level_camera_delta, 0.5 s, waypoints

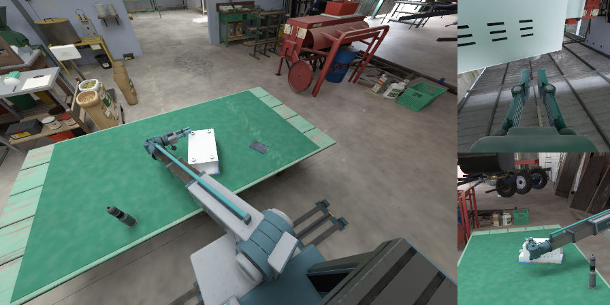R -252 632 717, 83 -3 56, -56 -1 83, 11. Base. Head -28 50. Camera 806, 0 76 65, 100 0 0

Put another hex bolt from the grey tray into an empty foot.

R484425491500500500500
